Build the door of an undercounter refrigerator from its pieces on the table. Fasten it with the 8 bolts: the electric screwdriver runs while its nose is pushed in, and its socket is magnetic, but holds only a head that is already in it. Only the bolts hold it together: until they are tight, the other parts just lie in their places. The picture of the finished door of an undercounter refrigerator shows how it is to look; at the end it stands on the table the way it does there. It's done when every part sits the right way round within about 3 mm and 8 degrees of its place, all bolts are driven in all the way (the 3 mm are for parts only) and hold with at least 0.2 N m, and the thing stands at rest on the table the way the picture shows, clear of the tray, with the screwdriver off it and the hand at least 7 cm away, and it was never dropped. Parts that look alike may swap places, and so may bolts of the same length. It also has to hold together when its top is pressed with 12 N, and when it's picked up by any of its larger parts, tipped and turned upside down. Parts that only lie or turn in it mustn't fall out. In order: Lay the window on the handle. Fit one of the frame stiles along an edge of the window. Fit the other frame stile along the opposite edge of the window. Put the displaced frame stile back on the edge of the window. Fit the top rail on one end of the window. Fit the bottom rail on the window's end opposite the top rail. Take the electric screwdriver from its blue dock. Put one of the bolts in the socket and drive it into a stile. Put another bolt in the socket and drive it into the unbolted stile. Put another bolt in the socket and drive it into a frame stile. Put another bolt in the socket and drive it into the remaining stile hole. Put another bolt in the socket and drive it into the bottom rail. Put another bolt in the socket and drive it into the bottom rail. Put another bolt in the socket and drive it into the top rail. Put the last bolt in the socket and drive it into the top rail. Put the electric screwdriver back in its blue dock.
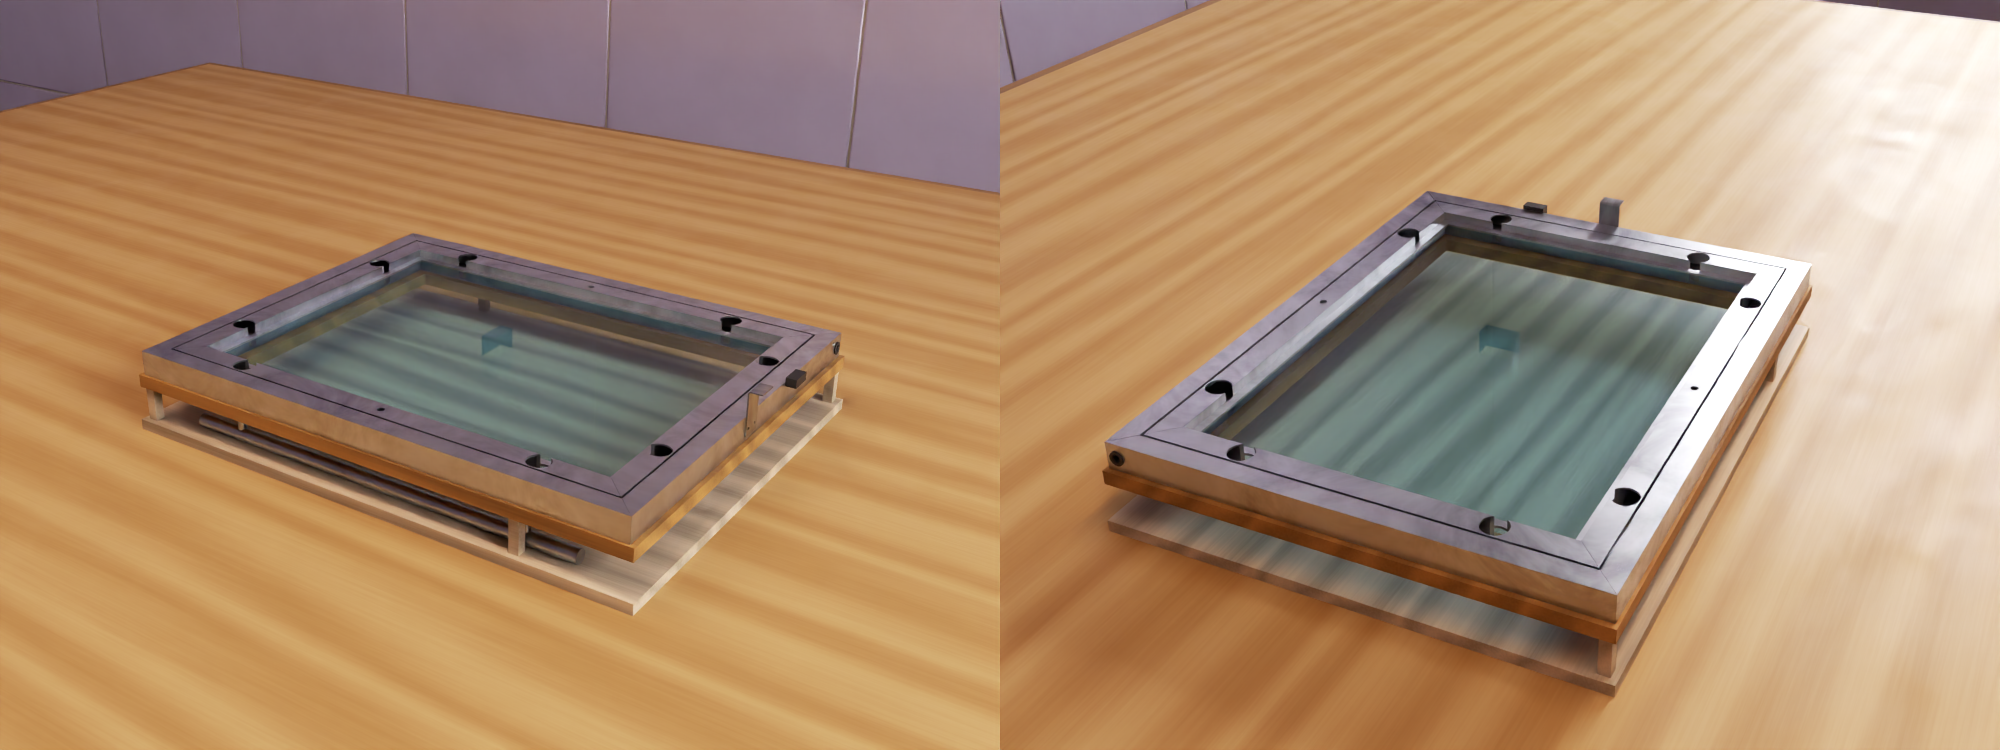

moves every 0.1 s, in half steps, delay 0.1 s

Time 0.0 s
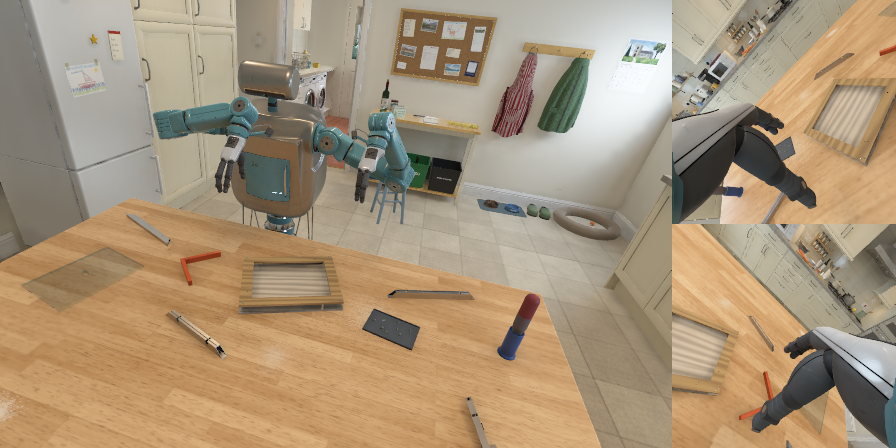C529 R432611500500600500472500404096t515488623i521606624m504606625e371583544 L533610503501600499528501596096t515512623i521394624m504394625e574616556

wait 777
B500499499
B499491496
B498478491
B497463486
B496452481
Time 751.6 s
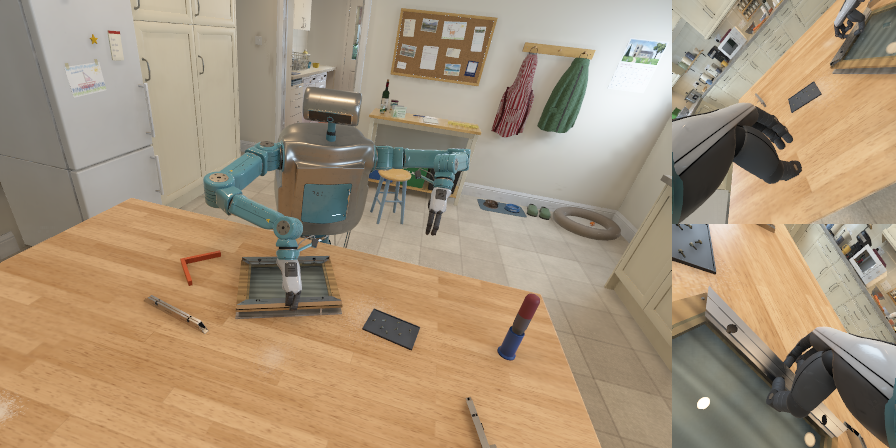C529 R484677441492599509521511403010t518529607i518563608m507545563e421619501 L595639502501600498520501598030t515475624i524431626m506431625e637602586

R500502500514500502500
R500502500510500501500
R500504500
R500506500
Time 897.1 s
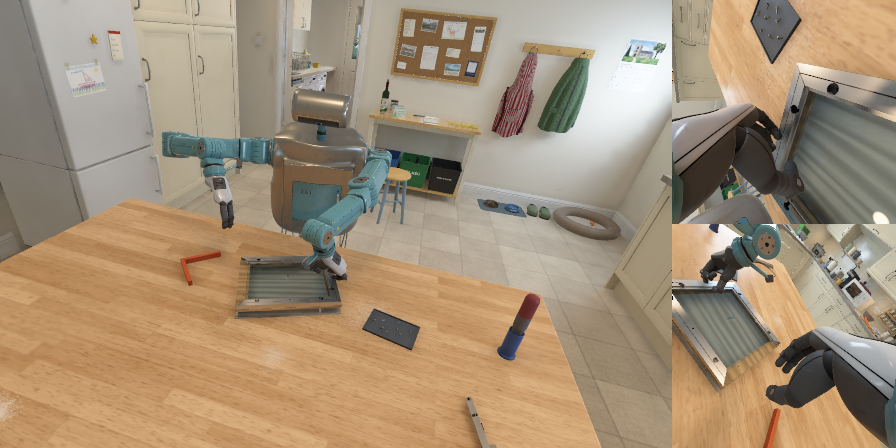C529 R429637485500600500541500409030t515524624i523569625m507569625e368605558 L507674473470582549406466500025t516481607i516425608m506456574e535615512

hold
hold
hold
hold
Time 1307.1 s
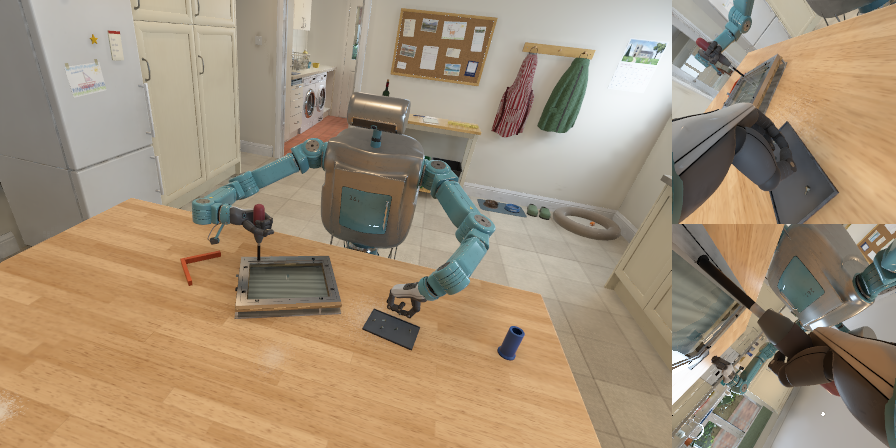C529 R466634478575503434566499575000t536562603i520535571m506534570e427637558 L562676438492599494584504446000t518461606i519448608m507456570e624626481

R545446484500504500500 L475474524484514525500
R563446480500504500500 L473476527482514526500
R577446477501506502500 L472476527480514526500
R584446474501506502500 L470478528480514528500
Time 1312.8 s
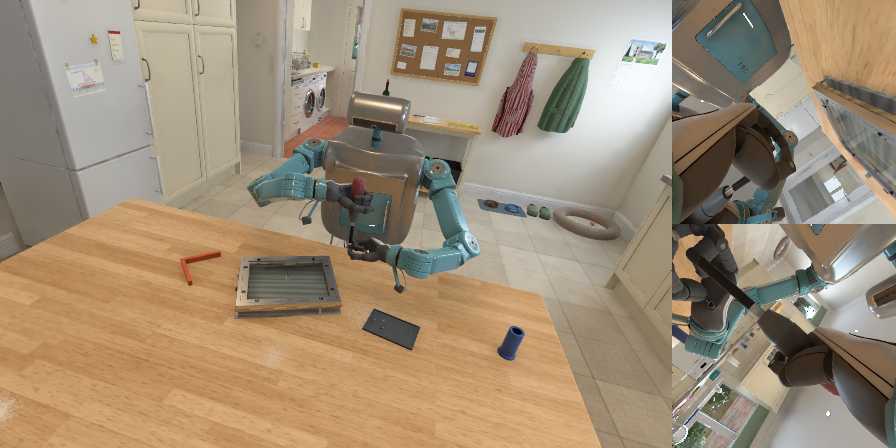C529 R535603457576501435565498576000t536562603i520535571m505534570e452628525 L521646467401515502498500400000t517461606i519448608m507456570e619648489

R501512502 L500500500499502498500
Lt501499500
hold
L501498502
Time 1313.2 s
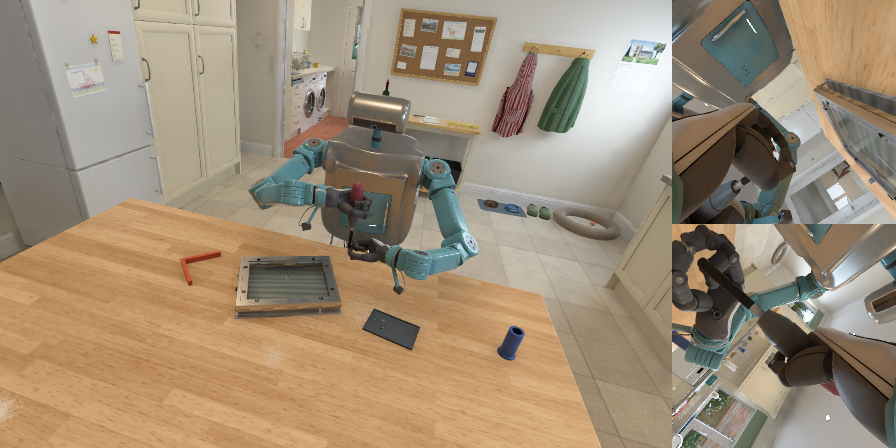C529 R535605458578501437563498578000t536562603i520535571m505534570e452629525 L521646467401515503496500400000t517461606i519448608m507456570e619647489

hold
L500500500
hold
Lt500499499
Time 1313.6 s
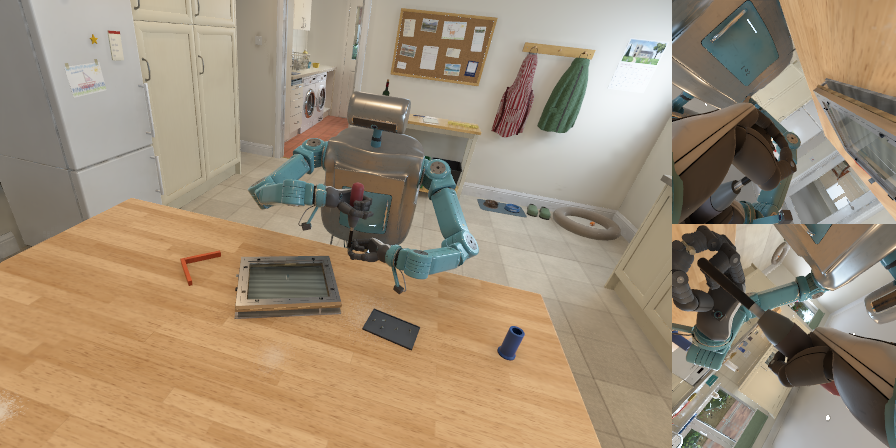C529 R535605458578501437563498578000t536562603i520535571m505534570e452629525 L521646467401515503497500400000t518461607i519448608m507456570e619647489

hold
hold
Rm500510488
hold
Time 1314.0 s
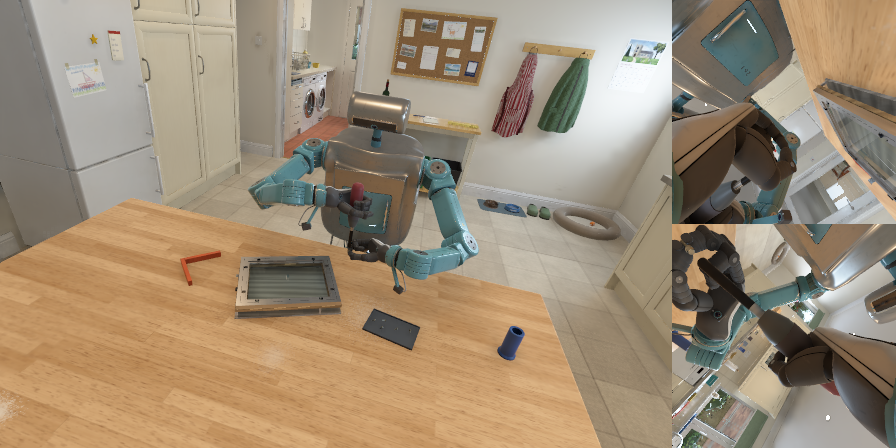C529 R535605458578501437563498578000t536562603i520535571m505534570e452629525 L521646467401515503497500400000t518461607i519448607m507456570e619647489

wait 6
Rm501510489
hold
hold
hold
Rm500510489
Ri502512486
hold
hold
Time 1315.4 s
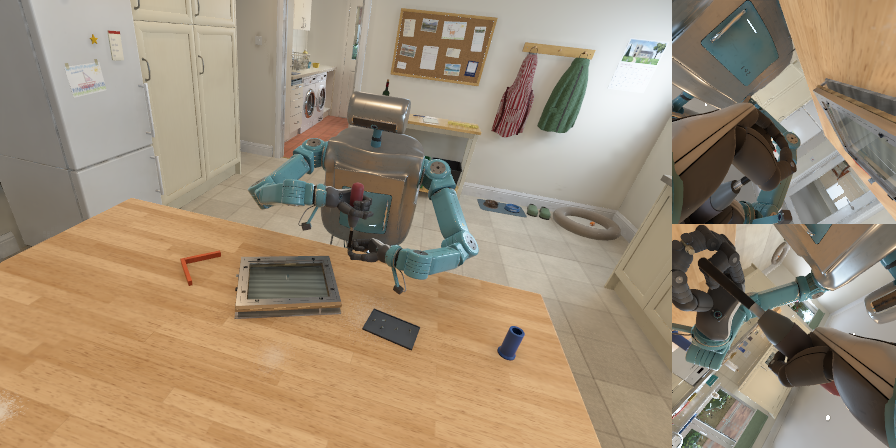C529 R535605458578501437563498578000t536562603i520535571m506534570e452629525 L521646467401515503497500400000t518461606i519448607m507456570e619647489

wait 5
Ri502511485
Li500501500
hold
hold
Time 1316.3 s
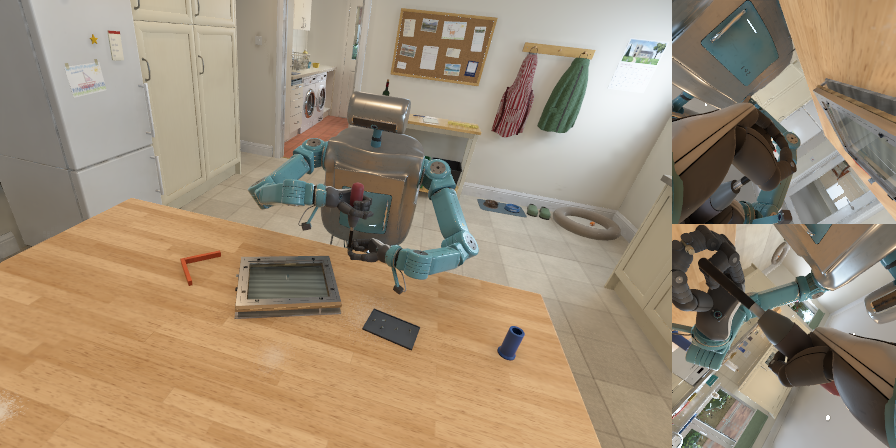C529 R535605458578501437563498578000t536563603i520535571m506534570e452629525 L521646467401515503497500400000t518461606i519448608m507456570e619647489

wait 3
Rm499510489
hold
hold
Rm500510489
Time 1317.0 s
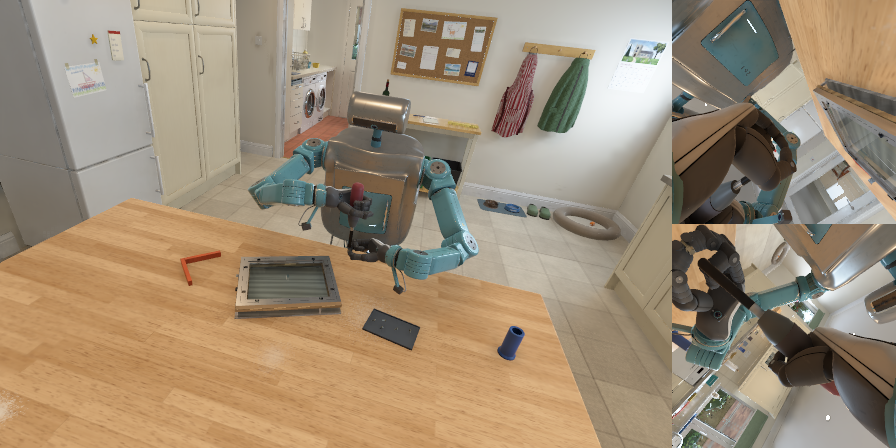C529 R535605458578501437563498578000t536563603i520535571m505534570e452629525 L521646467401515503497500400000t518461606i519448608m507456570e619647489

hold
L500500500498500501500
L500496500496502501500
L499494498492502503500i500502499
L499490498492502503500
L501490497492502503500e504488492
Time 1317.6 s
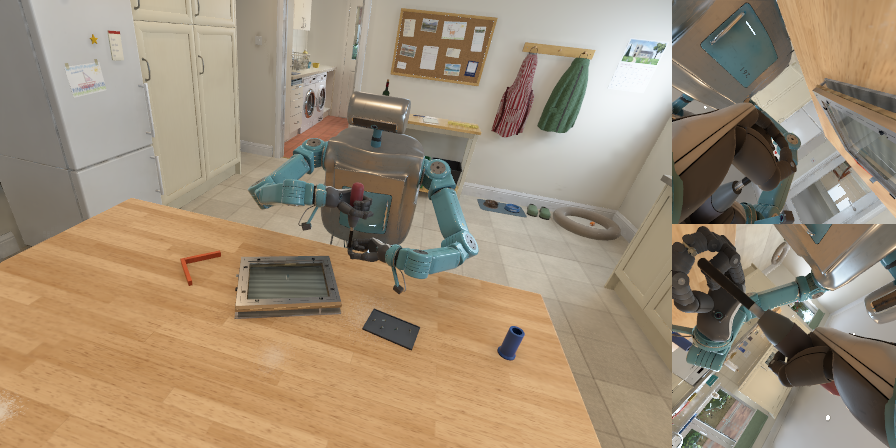C529 R535605458578501437563498578000t536563603i520535571m505534570e452629525 L521645467401514504495495400000t518461606i519448608m507456570e618647488

Rm501510489 L502492499
L502494499
L500494500
hold
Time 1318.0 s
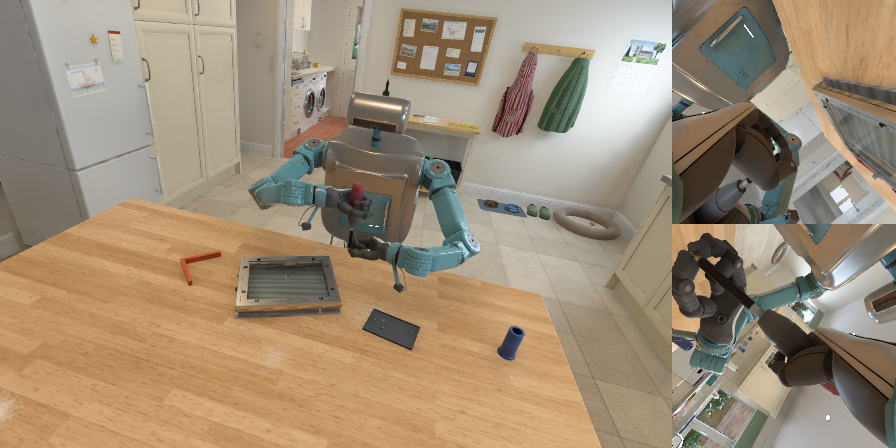C529 R535605458578501437563498578000t536563603i520535571m506534570e452629525 L521643467401514504495493400000t518461606i519449608m507456570e619645487

L500496500
hold
L501496502
Rm500510489
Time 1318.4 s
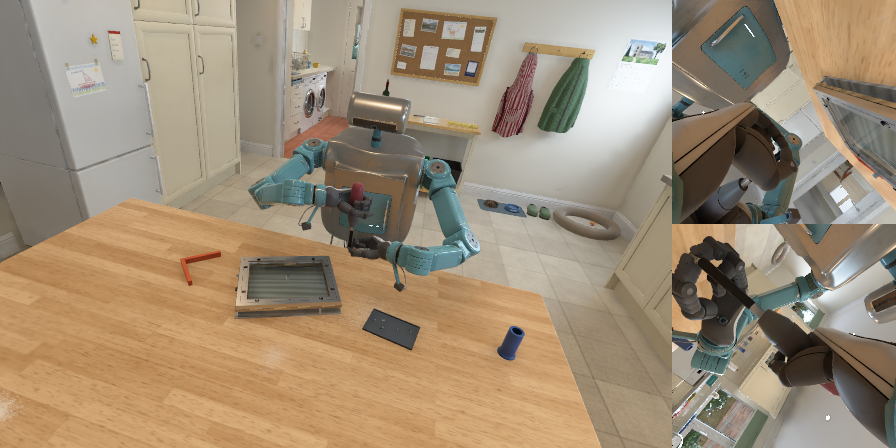C529 R535605458578501437563498578000t536563603i520535571m506534570e452629525 L521643467401514504495493400000t518461606i519448608m507456570e619645487

L500498500
L500498500t499498499
hold
hold
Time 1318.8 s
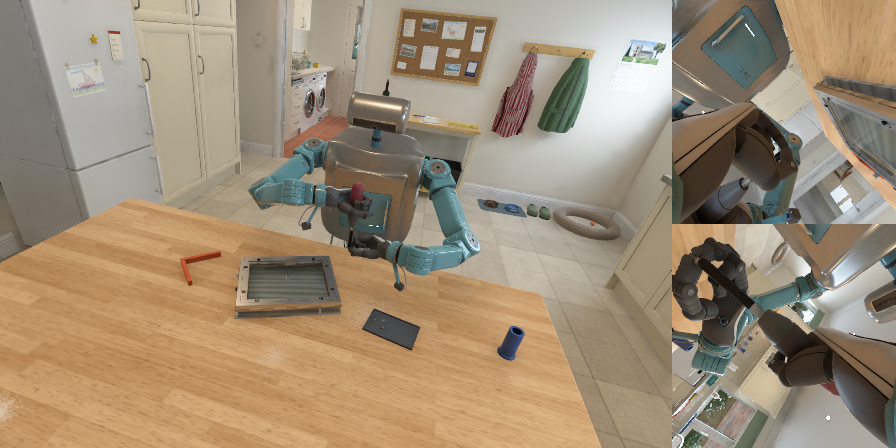C529 R535605458578501437563498578000t536563603i520535571m506534570e452629525 L521642467401514504495493400000t518461606i519448608m507456570e619645487

L500502500
L500506500
L500512500
L500516500
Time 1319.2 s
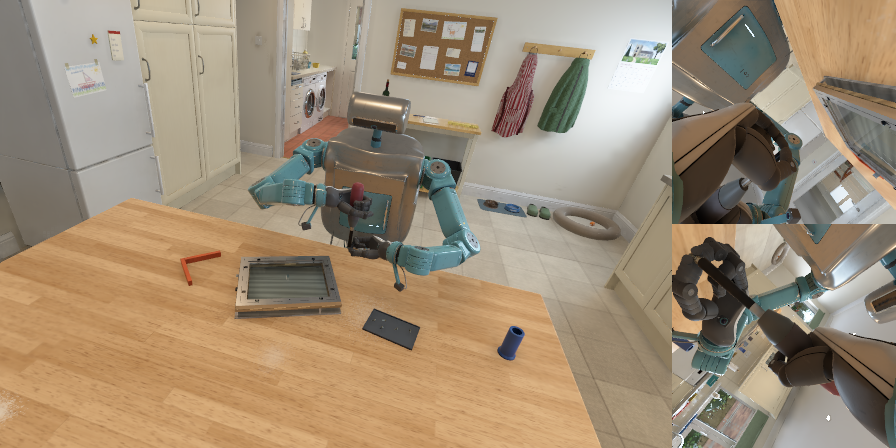C529 R535605458578501437563498577000t536563603i520535571m506534570e452629525 L521643467401513504495493400000t517461606i519448608m507456570e619645487

L500516500
L500510500
Ri502511484
L498502501
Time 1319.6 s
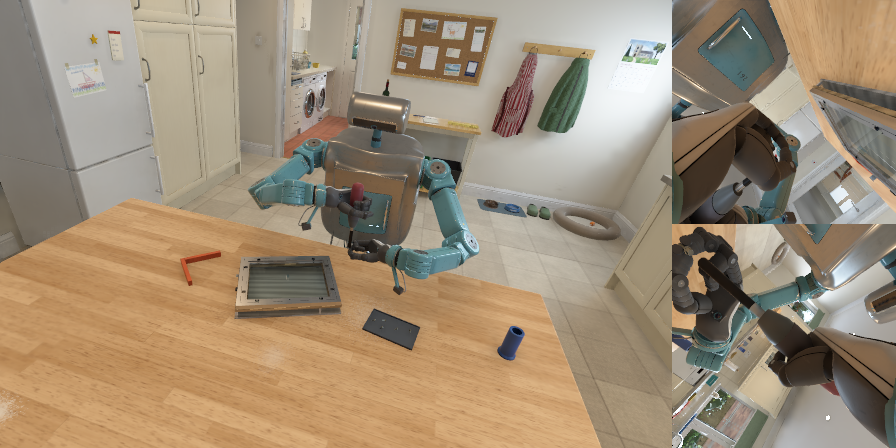C529 R535605458578501437563498578000t536563603i520535571m506534570e452629525 L521646467401513504495493400000t517461606i519448608m507456570e619646488

hold
hold
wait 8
Lt500499500
hold
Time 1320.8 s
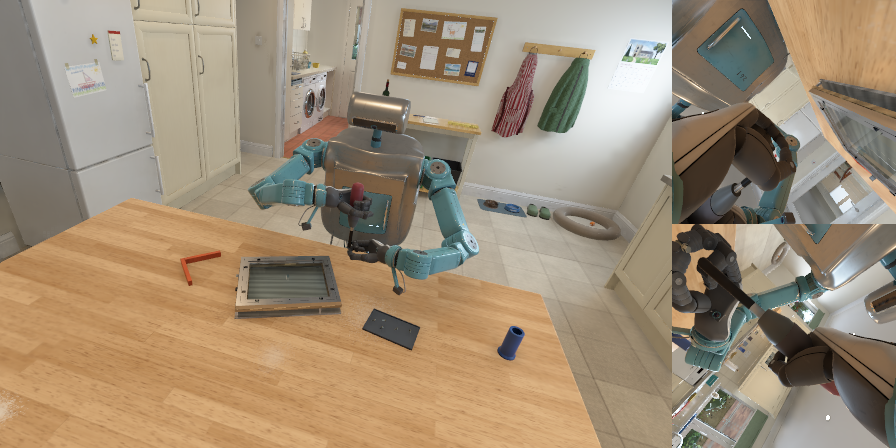C529 R535605458578501437563498578000t536563603i520535571m506534570e452629525 L521646467401514504495493400000t517461606i519448608m507456570e618646488

Rm499510489
hold
hold
Rm500510489
Ri502511485
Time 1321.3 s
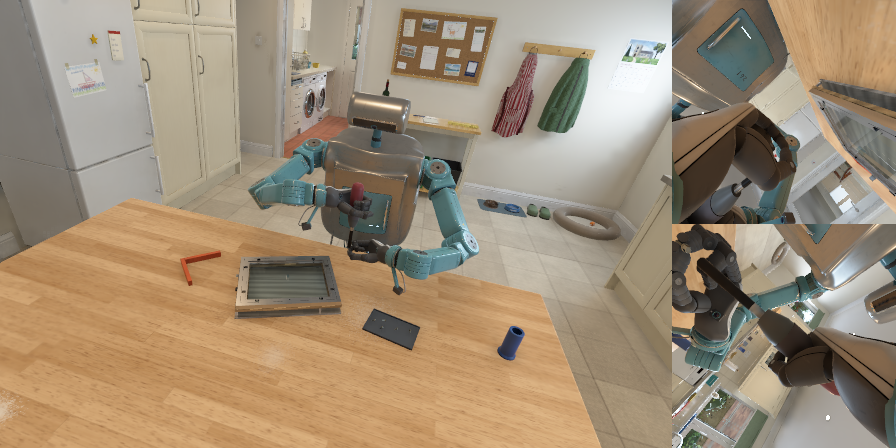C529 R535605458578501437563498578000t536563603i520535571m505534570e452629525 L521646467401514504495493400000t517461607i519448608m507456570e619646488

hold
hold
hold
Rm501510489
hold
hold
hold
hold
hold
hold
hold
hold
Rm500510489
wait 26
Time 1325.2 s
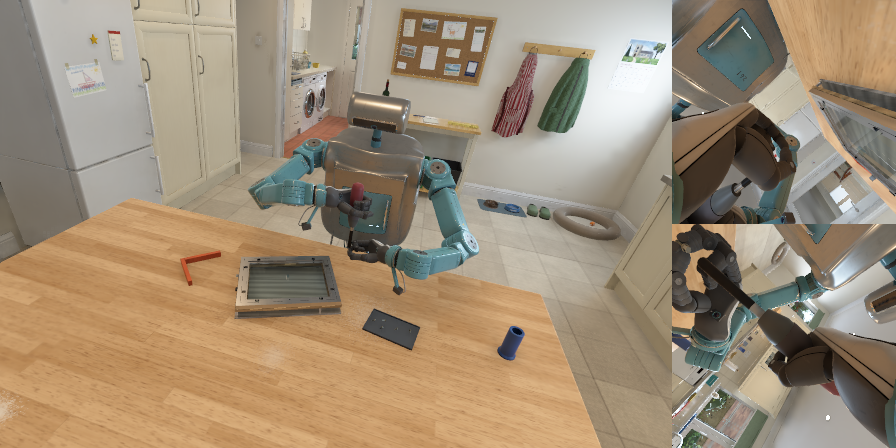C529 R535605458578501437563498578000t536563603i520535571m506534570e452629525 L521646467401514504495493400000t517461607i519448608m507456570e618646488

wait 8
L501496502503500503500
L503492501505500507500e494514506
L503490501505500509500
L502490499506500506500
L500490500504500505500
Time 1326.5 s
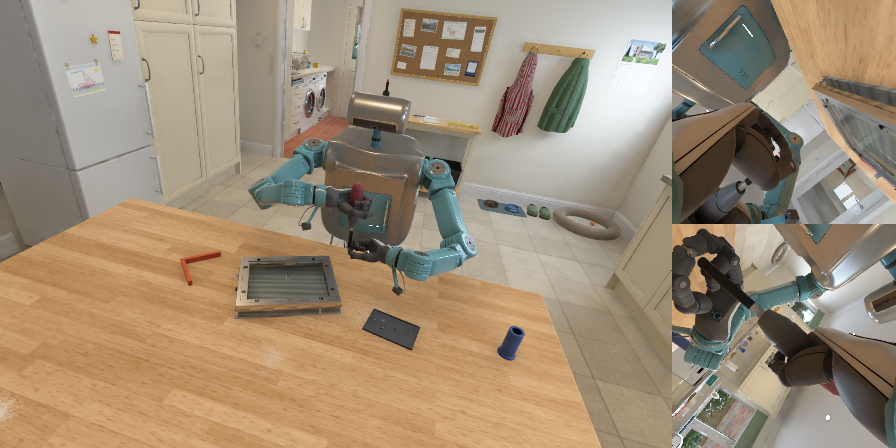C529 R535605458578501437563498578000t536563603i520535571m506534570e452629525 L522644467401509505495497400000t517461607i519448608m507456570e618649489

L500492500
L501494502
Rm499510489 L501494502
hold
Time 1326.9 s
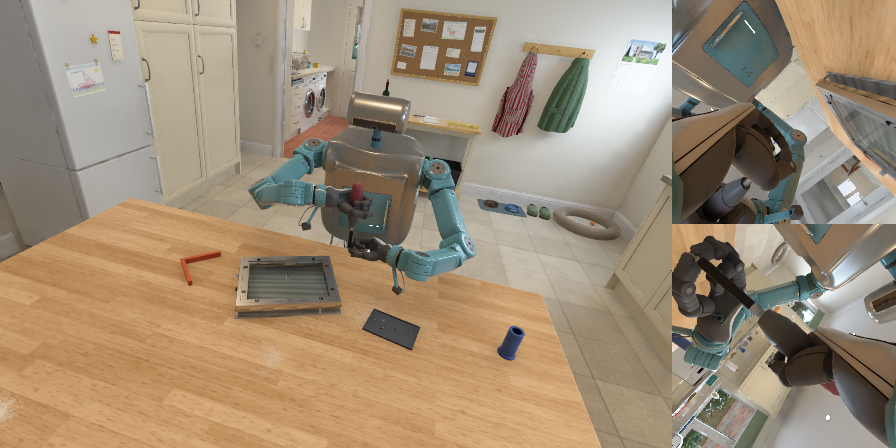C529 R535605458578501437563498578000t536563603i520535571m505534570e452629525 L522642467400507505495498400000t517461607i519449608m507456570e618649489

Ri502512486
Rm500510489 L500498500
L500496500
hold
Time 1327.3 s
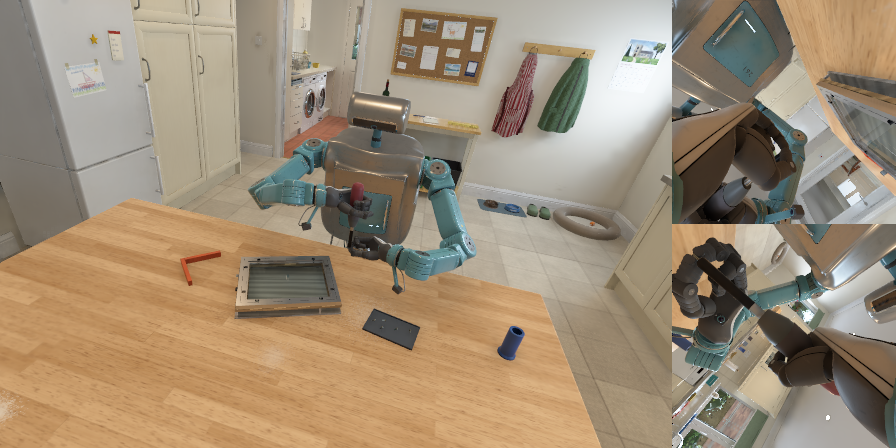C529 R535605458578501437563498578000t536563603i520535571m505534570e452629525 L522642467400507505495498400000t517461607i519449608m507456570e618649489

hold
L501498502
Rm501510489
Ri502511485
L500500500
L500504500
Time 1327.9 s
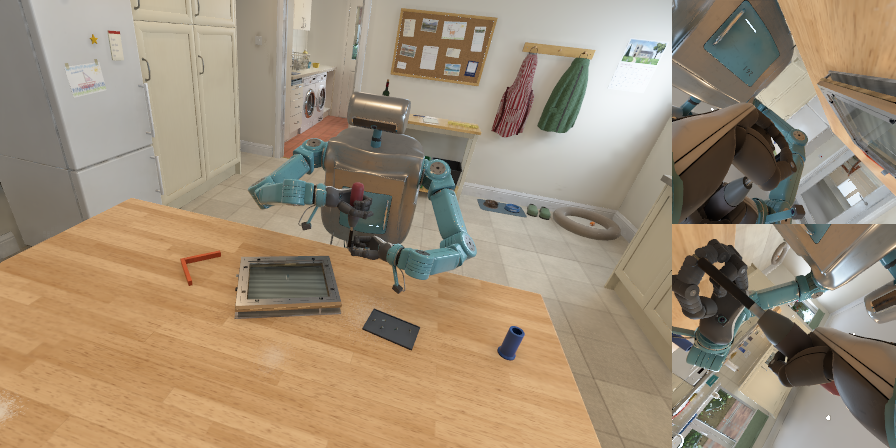C529 R535605458578501437563498577000t536563603i520535571m506534570e452629525 L522642467400507505495498400000t518462607i519449608m507456570e618649489

L500510500
L500514500
L500516500
L500512500t501498499
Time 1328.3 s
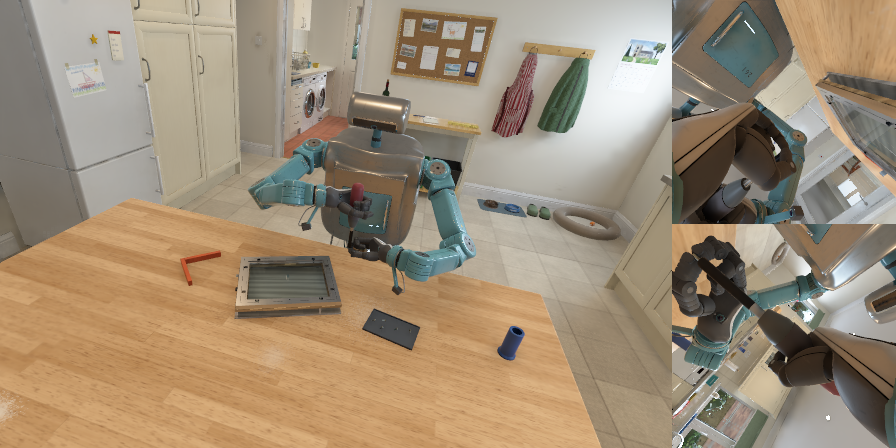C529 R535605458578501437563498578000t536563603i520535571m506534570e452629525 L522644467400507505495498400000t517461607i519449608m507456570e618650490

L500508500
hold
Lt500498499
Rm500510489
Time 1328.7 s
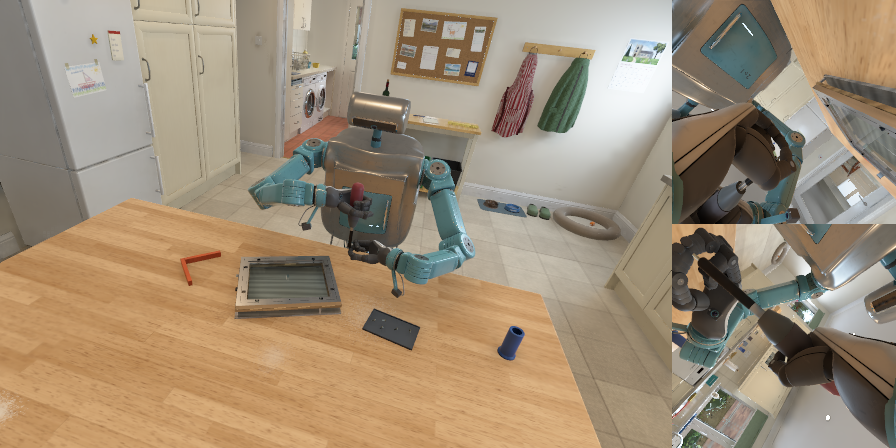C529 R535605458578501437563498578000t536563603i520535571m506534570e452629525 L522645467400507505495498400000t518461607i519449607m507456570e617650490

hold
hold
hold
hold
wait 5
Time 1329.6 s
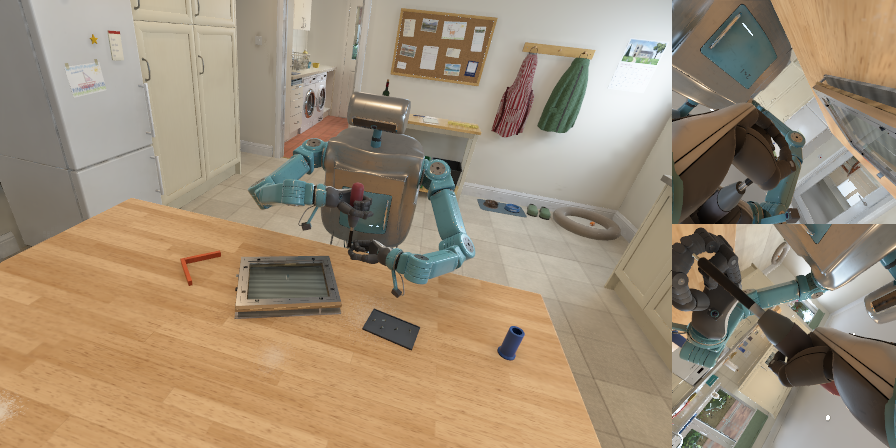C529 R535605458578501437563498578000t536563603i520535571m506534570e452629525 L522645467400507505495498400000t517460606i519449608m507456570e617650490

hold
hold
hold
hold
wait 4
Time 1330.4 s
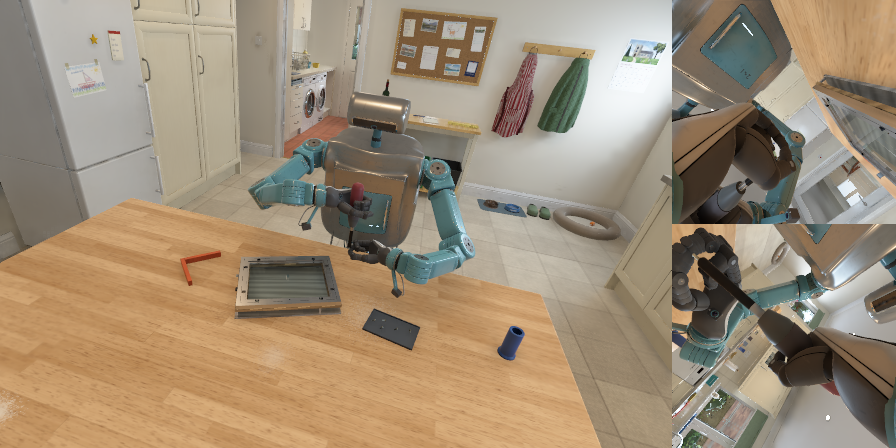C529 R535605458578501437563498578000t536563603i520535571m506534570e452629525 L522645467400507505495498400000t517460606i519449608m507456570e617650490

hold
hold
hold
hold
Ri502511484
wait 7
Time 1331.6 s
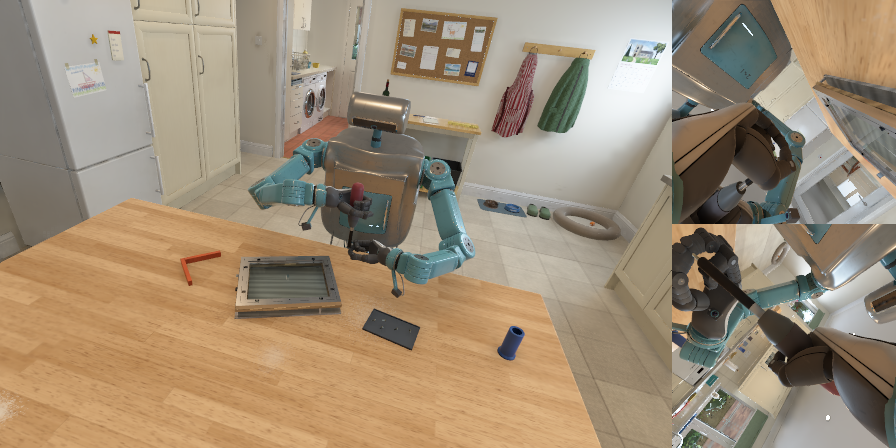C529 R535605458578501437563498578000t536563603i520535571m506534570e452629525 L522645467400507505495498400000t517460606i519449608m507456570e617650490

hold
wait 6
Rm499510489
hold
hold
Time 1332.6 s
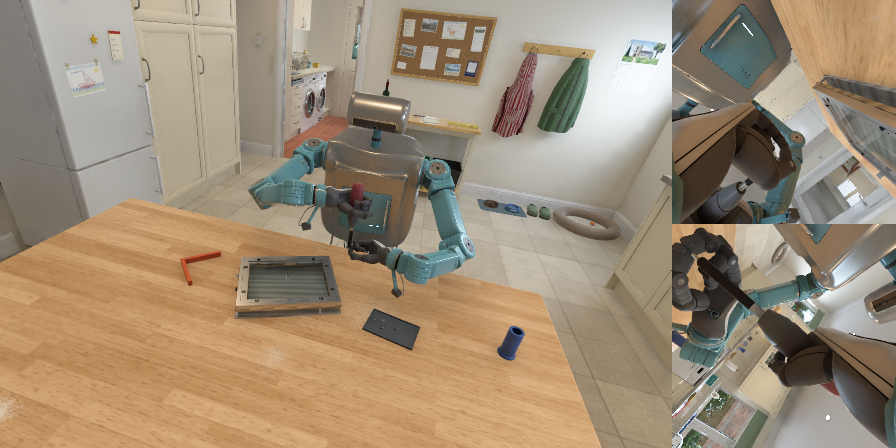C529 R535605458578501437563498578000t536563603i520535571m505534570e452629525 L522645467400507505495498400000t517460606i519449608m507456570e617650490

hold
Rm500510489
Ri502511485
Rm501510489
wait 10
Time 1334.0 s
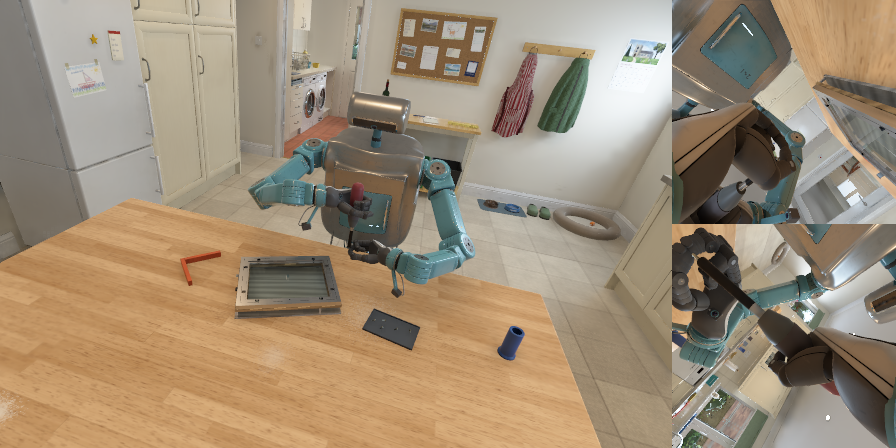C529 R535605458578501437563498578000t536563603i520535571m506534570e452629525 L522645467400507505495498400000t517460606i519449608m507456570e617650490

hold
hold
hold
hold
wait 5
